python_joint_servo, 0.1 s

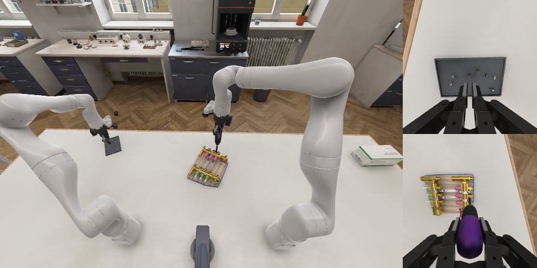R joints 8 34 -39 82 21 71 17, 483 -75 229, 0 1 -100, 91 -42 -1, 35. L joints -50 58 -39 74 37 61 69, 558 627 56, 0 -1 -100, -89 -45 0, 7. Camera -81 2 826, 68 2 -73, 3 -100 0
right.servo_j([0.133, 0.597, -0.680, 1.433, 0.373, 1.243, 0.291])
right.gripper.move(0.035)
left.servo_j([-0.872, 1.006, -0.680, 1.299, 0.650, 1.059, 1.207])
left.gripper.move(0.007)

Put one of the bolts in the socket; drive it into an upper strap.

right.servo_j([0.134, 0.597, -0.679, 1.442, 0.375, 1.234, 0.287])
right.gripper.move(0.000)
left.gripper.move(0.009)
